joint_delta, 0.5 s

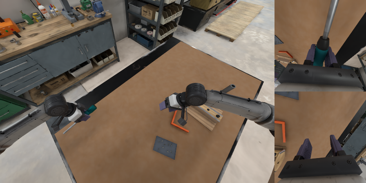R joints 78 57 -87 126 91 -63 66, 408 -162 256, 0 46 -89, 0 89 46, 56. L joints 34 70 -45 128 80 -83 2, 375 309 205, 1 -23 -97, 74 65 -15, 29. Torso joints 375. Base. Head 0 60. Camera 226 0 748, 50 0 -87, 0 -100 0

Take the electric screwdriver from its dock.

R464439553480545621503500 L528351474493479516441471 T501 B500500500
